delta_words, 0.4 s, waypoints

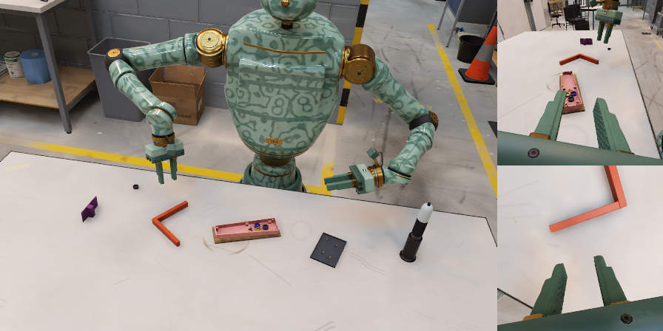R -220 882 1069, 5 98 -21, -80 -9 -60, 35. L 281 815 986, -97 23 -5, 2 28 96, 35. Base. Camera 1739, 3 61 79, 100 -5 0

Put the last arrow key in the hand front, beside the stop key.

R left 120 down 38 away 45 tipnear 3 cw 23 tipright 7 L right 0 B500500500
